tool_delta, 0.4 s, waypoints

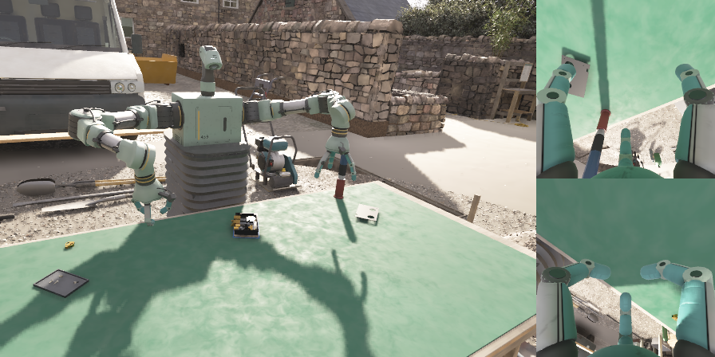R -338 551 1042, 3 96 27, -80 19 -57, 46, tips 0 -31 132, 27 15 133, -27 16 133. L 290 450 1314, 0 100 0, -86 0 -50, 142, tips 0 82 147, 71 -41 147, -71 -41 147. Base. Camera 650, 2 35 94, 100 -7 0

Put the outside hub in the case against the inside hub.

R473564492497508596501t500500500i500500500m500500500 L500500500500500500500 B500500500
